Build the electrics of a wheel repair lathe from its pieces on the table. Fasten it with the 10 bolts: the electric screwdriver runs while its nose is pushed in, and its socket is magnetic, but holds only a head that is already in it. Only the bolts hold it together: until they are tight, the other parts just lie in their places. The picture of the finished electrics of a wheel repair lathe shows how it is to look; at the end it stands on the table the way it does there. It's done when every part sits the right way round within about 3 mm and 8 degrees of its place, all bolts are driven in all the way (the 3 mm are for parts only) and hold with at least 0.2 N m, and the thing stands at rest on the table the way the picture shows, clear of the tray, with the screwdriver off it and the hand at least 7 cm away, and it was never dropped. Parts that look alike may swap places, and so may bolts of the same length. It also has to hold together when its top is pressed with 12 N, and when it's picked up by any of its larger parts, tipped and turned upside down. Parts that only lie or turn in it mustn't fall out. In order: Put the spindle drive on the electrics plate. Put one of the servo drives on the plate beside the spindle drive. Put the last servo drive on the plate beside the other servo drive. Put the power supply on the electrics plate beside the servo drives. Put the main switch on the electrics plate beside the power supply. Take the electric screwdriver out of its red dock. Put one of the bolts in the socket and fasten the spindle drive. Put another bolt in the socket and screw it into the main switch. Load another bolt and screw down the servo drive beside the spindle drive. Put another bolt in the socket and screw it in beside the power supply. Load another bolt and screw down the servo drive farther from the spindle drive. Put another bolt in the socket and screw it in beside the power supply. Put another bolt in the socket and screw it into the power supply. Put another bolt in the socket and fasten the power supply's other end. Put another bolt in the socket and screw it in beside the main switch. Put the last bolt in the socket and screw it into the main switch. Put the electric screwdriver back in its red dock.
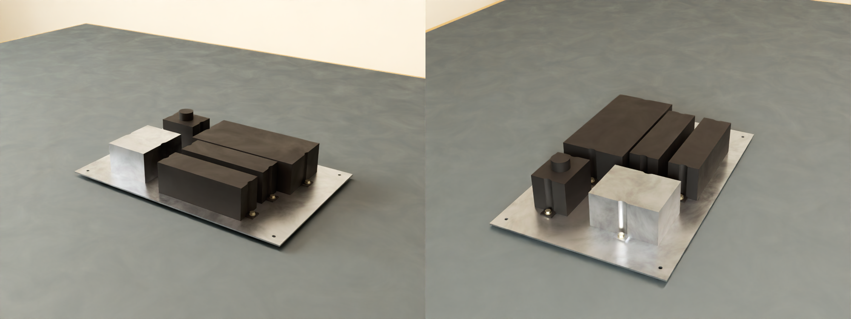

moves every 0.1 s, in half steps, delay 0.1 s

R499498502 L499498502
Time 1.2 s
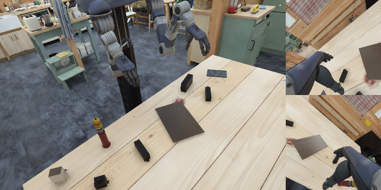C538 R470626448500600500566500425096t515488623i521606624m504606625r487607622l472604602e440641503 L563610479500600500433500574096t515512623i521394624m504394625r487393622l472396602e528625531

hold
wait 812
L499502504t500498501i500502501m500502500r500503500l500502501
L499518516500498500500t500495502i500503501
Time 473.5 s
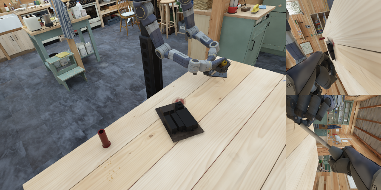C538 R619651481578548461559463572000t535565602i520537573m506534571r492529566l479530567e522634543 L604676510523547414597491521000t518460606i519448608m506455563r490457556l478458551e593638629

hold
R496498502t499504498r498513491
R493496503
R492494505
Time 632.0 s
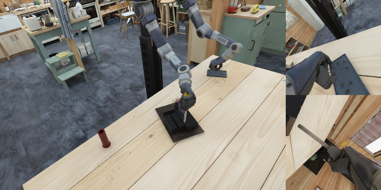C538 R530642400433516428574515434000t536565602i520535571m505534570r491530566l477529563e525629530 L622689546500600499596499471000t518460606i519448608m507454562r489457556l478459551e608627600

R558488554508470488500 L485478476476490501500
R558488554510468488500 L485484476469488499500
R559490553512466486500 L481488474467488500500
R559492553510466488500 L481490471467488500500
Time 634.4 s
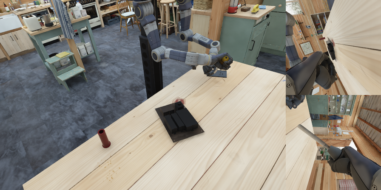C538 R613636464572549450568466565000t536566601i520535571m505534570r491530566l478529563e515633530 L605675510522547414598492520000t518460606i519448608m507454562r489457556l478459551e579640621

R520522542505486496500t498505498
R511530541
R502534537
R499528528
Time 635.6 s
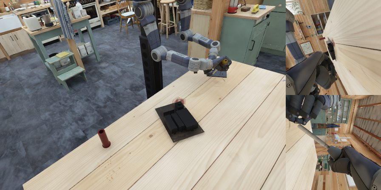C538 R619647479578548460559461571000t537565602i520535571m505534570r491530566l478529563e514635535 L605675510522547414598492520000t518460606i519448608m507454562r489457556l478459551e579640621

hold
Rl503511485
Rt497505497
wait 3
Rl502511485
hold
hold
Li504518485
hold
Ri502507483
hold
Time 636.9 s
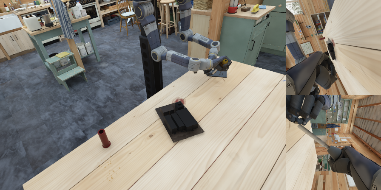C538 R619647479578548460559461571000t536565601i520535571m505534570r491530566l478529563e514635535 L605675510522547414598492520000t518460606i519448608m507454562r489457556l478459551e579640621

hold
hold
hold
hold
Rl501511485
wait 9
Rt498504497
hold
Ri501507483
hold
hold
Rt498504498
hold
hold
hold
Rr498512491
Rt498504498
hold
hold
R499496502m500510489
R500492500
hold
R499494502
Rt498505498
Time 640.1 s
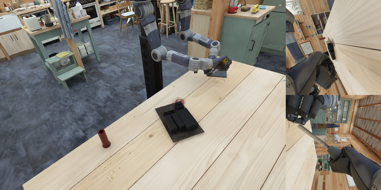C538 R619646478578548460559461571000t536565601i520535571m505534571r491530566l478529563e514635535 L605675510522547414598492520000t518460606i519448608m507454562r489457556l478459551e579640621

hold
hold
Rm500509488
hold
hold
Ri502507483r499513491
hold
hold
hold
hold
Rt497505496
hold
hold
hold
Rm500509487
hold
hold
Rt498504498
Li504518484
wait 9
Ri501507483
hold
Lt502484491
hold
hold
Rr498513491
hold
hold
hold
hold
hold
Rt497505498
hold
R497502505
R495510511
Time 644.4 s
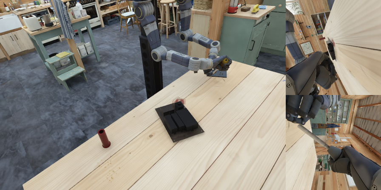C538 R619646478578548460559461571000t536565602i519535571m506534570r491530566l478529563e514635535 L605675510522547414598492520000t518460606i519448608m507454562r489457556l478459551e579640621

R494512513
R496506509
R498502506
R501500506
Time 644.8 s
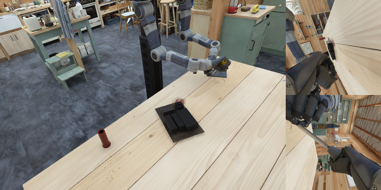C538 R618649480578548460559461571000t536565602i519535571m506534570r491530566l478529563e513636537 L605675510522547414598492520000t518460606i519448608m507454562r489457556l478459551e579640621

R501500506
R502500504t498505497i502507483
R502500504
R501502506
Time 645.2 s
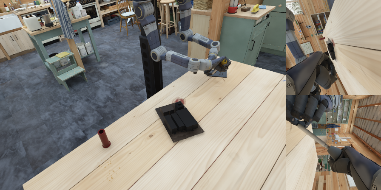C538 R619649481578548461559461571000t536565602i520535571m506534570r491530566l478529564e514636537 L605675510522547414598492520000t518460606i519448608m507454562r489457556l478459551e579640621

R501502506
hold
hold
R498498503
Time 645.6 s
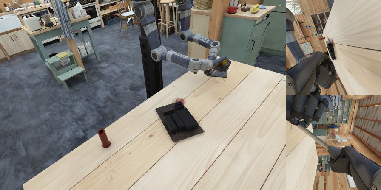C538 R619649481578549461559462571000t536565602i520535571m506534570r491530566l478529564e514635536 L605675510522547414598492520000t518460607i519448608m507454562r489457556l478459551e579640621

R495496504m499509487
R494494506r499513491l501510484
hold
R498496506
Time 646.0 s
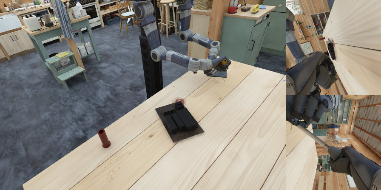C538 R619649481578548461559462571000t536565602i520535571m505534570r491530566l478529563e513636537 L605675510522547414598492520000t518460606i519448608m507454562r489457556l478459551e579640621

R498496506
hold
Rm500509488l502511485
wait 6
Rm500509488
hold
Rt498506496
L498498499503500499500
R498498503 L498496499512500500500
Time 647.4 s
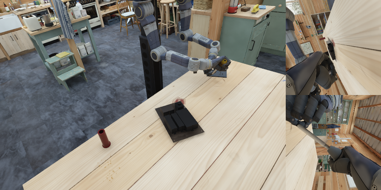C538 R619649481578548460559462571000t536565602i520535571m505534570r491530566l478529563e513636537 L605675510522547415598492520000t518460606i519448608m507454562r489457556l478459551e579640621

R496498502 L497496501522500503500
Rt498505497 L498494499528500501500
R498500503 L498494499531500501500
L498494499529500503500
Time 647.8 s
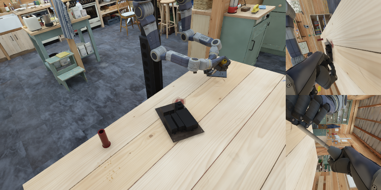C538 R619649481578548461559462571000t537565601i520535571m505534570r491530566l478529563e513636537 L605675510521561424598490519000t518460606i519448608m507454562r489457556l478459551e583639617

R498500503502502501500 L497496501528498501500
R496502502501508506500 L497496501518490495500
R494502501500516512500 L498496499508484488500
R492502502500520514500 L497498501504482486500
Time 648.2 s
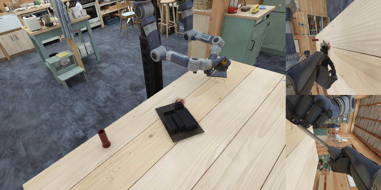C538 R618650481575551458563464569000t537565601i520535571m505534570r491530566l478529563e512636538 L605675511526572436596485521000t518460606i519448608m507454562r489457556l478459551e585639615

R490502501500522514500 L497496498501480484500
R489502498499522516500 L497498498501480484500
R491502499499520516500 L498498499501480484500
R491502499499522516500 L498498499501480484500
